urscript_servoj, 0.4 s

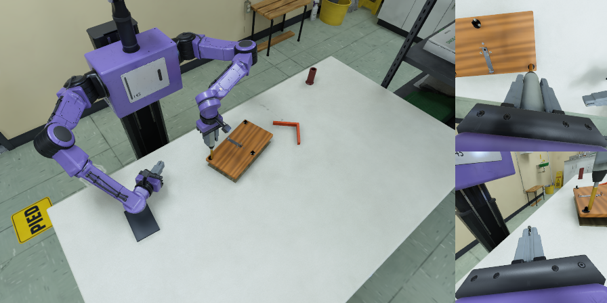R joints 107 37 28 90 43 -96 70, 390 -133 98, -55 81 -20, 82 57 0, 3. L joints 100 33 87 103 -47 -110 -76, 471 75 186, 1 0 -100, -2 -100 0, 32. Torso joints 691. Base. Camera 1097 -345 1088, -47 38 -79, 63 78 0
servoj([1.8591, 0.6413, 0.4862, 1.5689, 0.7586, -1.6806, 1.2195]) # right
rq_move(248) # right
servoj([1.7386, 0.5716, 1.5186, 1.7941, -0.8176, -1.9142, -1.3286]) # left
rq_move(169) # left
set_torso([0.691])
set_base([0.000, 0.000, 0.0000])

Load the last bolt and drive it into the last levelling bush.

servoj([1.8408, 0.9474, 0.4932, 1.9007, 0.9225, -1.1589, 0.8209]) # right
rq_move(240) # right
servoj([1.7374, 0.5726, 1.5187, 1.7947, -0.8213, -1.9130, -1.3297]) # left
rq_move(255) # left
